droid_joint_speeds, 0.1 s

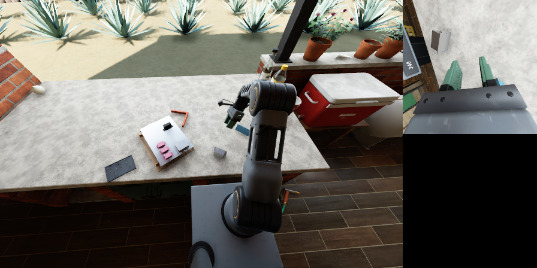R joints 12 43 87 20 75 -111, 509 -33 114, -31 40 -86, 95 5 -32, 37. Torso joints 458. Base. Head -4 54. Camera 13 161 716, 59 -4 -81, -7 -100 0

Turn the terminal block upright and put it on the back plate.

[0.51, 0.19, -0.23, 0.37, 0.08, 0.33, 0.60, 0.000, 0.000, 0.000, 0.00, 0.00, 0.00]
